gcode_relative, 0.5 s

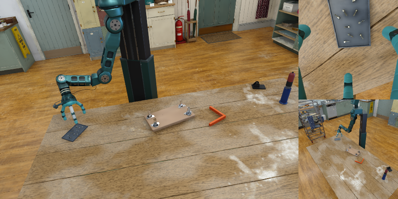R 423 -201 96, 14 16 -98, -63 -75 -21, 129, tips 0 -77 154, 61 35 155, -61 36 155. Base. Camera 1107 736 870, -72 -40 -56, -41 90 -11

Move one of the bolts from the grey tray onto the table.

G91 G1 X0.0 Y0.0 Z0.0 A0.0 B0.0 C0.0 S147.8
M100 (thumb) 0.0 1.2 0.1
M100 (index) 1.2 0.7 -0.4
M100 (middle) -0.9 0.9 -0.1
